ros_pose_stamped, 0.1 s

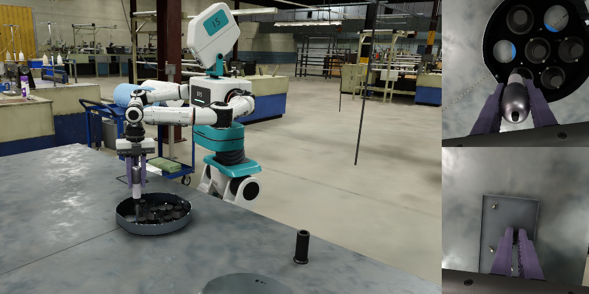R 444 -138 776, 2 -8 -100, -97 -22 0, 9. L 574 340 926, 1 1 -100, -98 20 -1, 36. Base. Camera 932 1531 1409, -49 -83 -27, -86 50 3
right_pose: {position: {x: 0.4439, y: -0.1379, z: 0.7760}, orientation: {x: 0.782, y: -0.622, z: 0.034, w: 0.025}}
right_gripper: {position: 0.0091}
left_pose: {position: {x: 0.5735, y: 0.3395, z: 0.9261}, orientation: {x: -0.633, y: 0.774, z: 0.000, w: 0.008}}
left_gripper: {position: 0.0356}
base: {forward: 0.0000, left: 0.0000, turn_left: 0.000}

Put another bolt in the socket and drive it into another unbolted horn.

right_pose: {position: {x: 0.4439, y: -0.1381, z: 0.7748}, orientation: {x: 0.782, y: -0.622, z: 0.034, w: 0.026}}
right_gripper: {position: 0.0096}
left_pose: {position: {x: 0.5735, y: 0.3397, z: 0.9231}, orientation: {x: -0.632, y: 0.775, z: -0.006, w: 0.004}}
left_gripper: {position: 0.0004}
base: {forward: -0.0001, left: 0.0001, turn_left: 0.000}
